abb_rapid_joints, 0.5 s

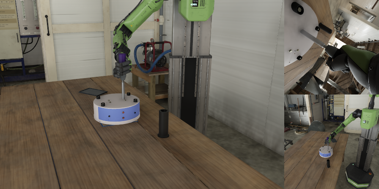R joints -17 46 102 -5 -46, 517 -407 230, 83 -53 -16, 51 85 -14, 0, tips 35 64 103, 20 37 69, 6 37 68, -9 33 64. Torso joints 805. Base. Camera 1683 -237 508, -95 -4 -31, -4 100 -1
MoveAbsJ [-17.1,45.9,102.1,-5.1,-46.2], vmax, fine, tool0;
g_MoveTo 0.0;
Set_thumb [34.7,63.8,102.7];
Set_index [19.9,37.1,68.7];
Set_middle [5.5,36.6,68.0];
Set_ring [-9.4,32.6,63.7];
Set_torso [804.5];
Set_base [0.0,0.0,0.0];

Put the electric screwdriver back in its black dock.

MoveAbsJ [-18.1,48.3,103.7,-5.2,-44.4], vmax, fine, tool0;
Set_thumb [33.8,65.8,101.6];
Set_index [21.5,44.1,56.9];
Set_middle [5.8,45.6,56.9];
Set_ring [-9.9,41.5,51.7];
